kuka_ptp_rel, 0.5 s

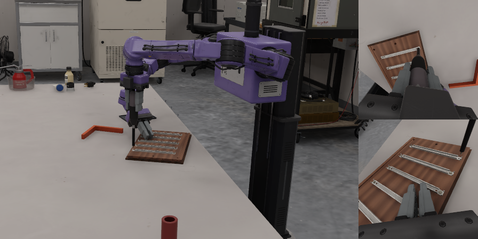R joints 77 30 76 80 -19 -50 105, 509 36 33, -14 84 -53, 99 17 0, 10. L joints 108 25 72 69 76 104 -136, 604 140 185, 0 0 -100, 57 -82 0, 32. Torso joints 677. Base. Camera 1130 1771 667, -38 -88 -29, -92 39 4

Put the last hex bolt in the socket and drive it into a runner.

L: PTP_REL {A1 -0.69, A2 0.22, A3 0.11, A4 0.99, A5 -0.18, A6 -0.95, A7 1.25}
L: GRIP(21.9)
